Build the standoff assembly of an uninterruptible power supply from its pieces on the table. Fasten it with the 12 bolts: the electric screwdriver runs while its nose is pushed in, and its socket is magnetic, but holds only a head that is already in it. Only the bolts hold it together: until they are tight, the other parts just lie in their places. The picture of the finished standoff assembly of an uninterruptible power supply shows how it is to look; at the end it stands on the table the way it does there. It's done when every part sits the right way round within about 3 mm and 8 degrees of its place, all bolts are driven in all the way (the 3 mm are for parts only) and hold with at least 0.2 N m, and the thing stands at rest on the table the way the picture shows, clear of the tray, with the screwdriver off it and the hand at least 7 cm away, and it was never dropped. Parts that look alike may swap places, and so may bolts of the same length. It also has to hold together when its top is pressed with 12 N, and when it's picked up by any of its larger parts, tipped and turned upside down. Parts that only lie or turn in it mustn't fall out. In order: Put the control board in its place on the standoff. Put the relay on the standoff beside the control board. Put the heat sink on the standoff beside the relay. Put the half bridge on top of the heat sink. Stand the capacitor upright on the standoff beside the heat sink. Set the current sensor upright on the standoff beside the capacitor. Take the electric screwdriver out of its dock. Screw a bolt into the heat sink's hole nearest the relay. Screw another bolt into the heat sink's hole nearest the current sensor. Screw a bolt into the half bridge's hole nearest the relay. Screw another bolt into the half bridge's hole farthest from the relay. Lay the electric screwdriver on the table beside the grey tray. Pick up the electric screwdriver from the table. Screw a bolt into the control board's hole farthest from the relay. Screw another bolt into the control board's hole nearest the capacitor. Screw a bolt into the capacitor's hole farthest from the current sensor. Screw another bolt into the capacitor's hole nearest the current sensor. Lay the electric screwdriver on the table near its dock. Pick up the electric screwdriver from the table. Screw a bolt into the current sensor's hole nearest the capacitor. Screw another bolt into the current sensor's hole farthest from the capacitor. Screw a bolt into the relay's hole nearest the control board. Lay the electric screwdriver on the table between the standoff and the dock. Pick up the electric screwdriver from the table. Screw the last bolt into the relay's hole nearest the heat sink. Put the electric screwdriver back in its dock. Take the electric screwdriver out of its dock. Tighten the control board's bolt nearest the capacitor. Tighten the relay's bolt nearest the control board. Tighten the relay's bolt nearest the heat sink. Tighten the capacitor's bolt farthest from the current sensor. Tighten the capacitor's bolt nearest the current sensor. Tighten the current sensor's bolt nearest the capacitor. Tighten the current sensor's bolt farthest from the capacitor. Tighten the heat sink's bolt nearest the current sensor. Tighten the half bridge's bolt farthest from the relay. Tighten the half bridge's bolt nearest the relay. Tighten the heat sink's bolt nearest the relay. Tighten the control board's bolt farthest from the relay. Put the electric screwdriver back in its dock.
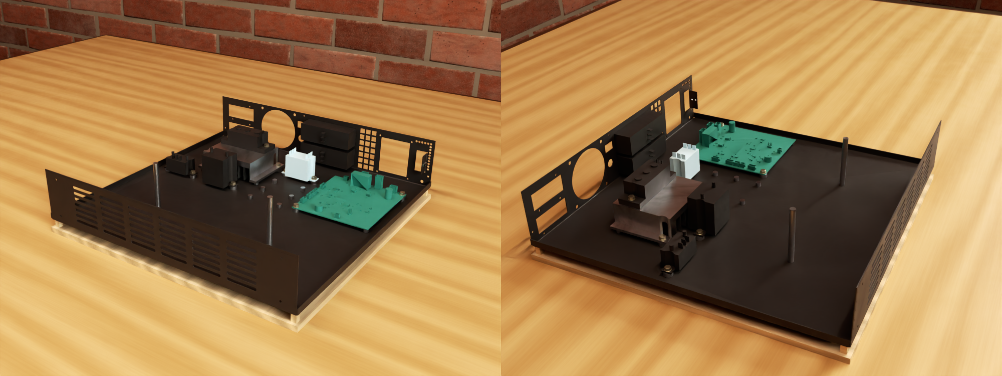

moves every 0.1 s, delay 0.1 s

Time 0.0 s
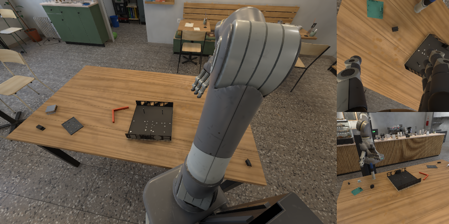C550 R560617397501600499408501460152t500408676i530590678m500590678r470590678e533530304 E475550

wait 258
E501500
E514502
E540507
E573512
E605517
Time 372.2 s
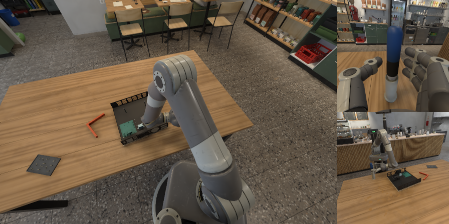C556 R543662356599506514514501401049t500464675i530536678m500537678r470536678e505565326 E512556

Rt500491502i500504501m500503501r500503501
Rt500484504
Rt500482504i500508501m500508501
Rt500492501i500503500m500503500
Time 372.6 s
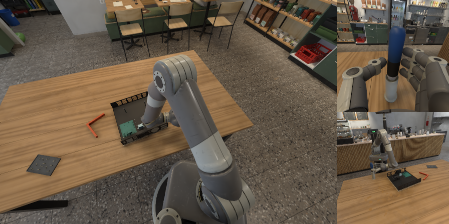C556 R543662356599506514514501401044t500466675i530534678m500534678r470533678e505565326 E512556

Rt500498500m500501500
Rt500502500r500501500
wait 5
R499500500
hold
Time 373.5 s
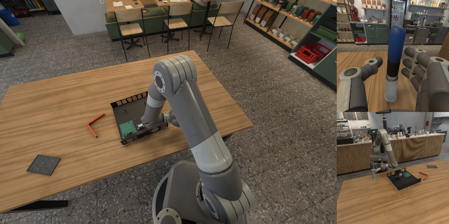C556 R543662356599506514514501401050t500462676i530536678m500536678r470535678e505565326 E512556

hold
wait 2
Rt500506500i500495500m500495500r500495500
hold
Rr500495500
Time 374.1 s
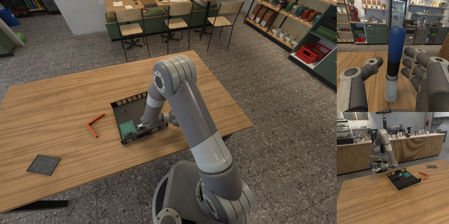C556 R543662356599506514514501401046t500465676i530534678m500534678r470533678e505565326 E512556

Rt500506500i500495500m500495500r500495500
Rt500506500i500496500m500496500r500495500
Ri500496500m500496500r500495500
Rt500506500i500496500m500496500r500495500
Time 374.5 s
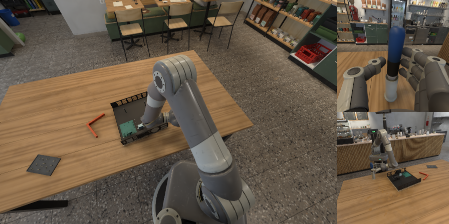C556 R543662356599506514514501401033t500472676i530528678m500528678r470527678e505565326 E512556

Rt500506500i500495500m500496500r500495500
Rt500502500i500499500m500495500r500499500
Rt500507497i500497499m500497499r500496498
Rt500517493i500492497m500492497r500491497
Rt500526489i500487496m500488496r500486495
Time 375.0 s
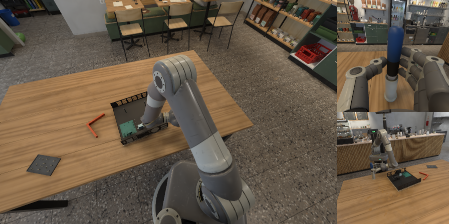C556 R543662356599506514514501401028t500474676i530527678m500526678r470525678e505565326 E512556

Rt500525489i500487496m500487496
Ri500487496m500487496r500485495
hold
hold
hold
hold
hold
hold
hold
hold
hold
Rt500524490
hold
hold
hold
hold
hold
hold
hold
hold
hold
Rm500486496
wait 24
R500498500
R500494500
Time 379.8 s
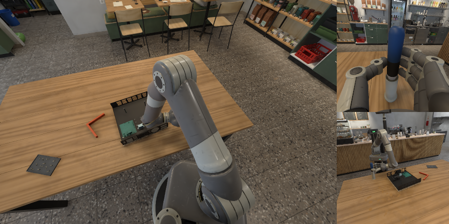C556 R543662356599506514514501401026t500476675i530526677m500525678r470525678e505565325 E512556

R501487500t500523490
R501478500e508484490
R501471500
R501465500
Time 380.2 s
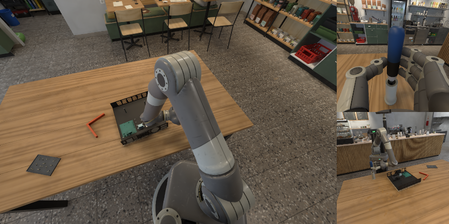C556 R543655356599507514514501401026t500476675i530526677m500525678r470525678e507561323 E512556

R500461500
R500458499
R501458499
R500461498
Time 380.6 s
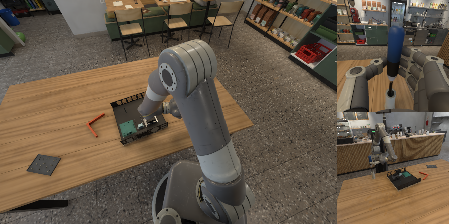C556 R543636356599507514514501401026t500476675i530526677m500525678r470525678e511546309 E512556

R500467499
R499476500e507489487
R500487500
R501495500
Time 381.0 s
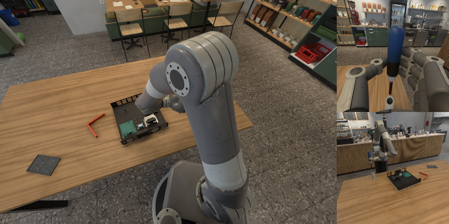C556 R543625355599507514514501401026t500476675i530526677m500525678r470525678e514541302 E512556

hold
hold
hold
R500499500m500486495
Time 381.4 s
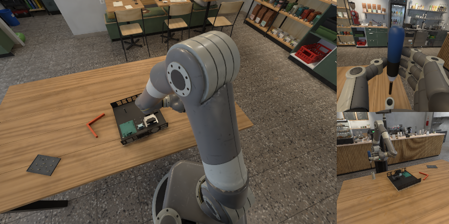C556 R543625355599506514514501401026t500476675i530526677m500525678r470525678e515540302 E512556

R501499500 B500500495
R505499500501501500500 B500500485
R512500500500503500500i500487496 B500500473
R518500500500504500500 B500500463
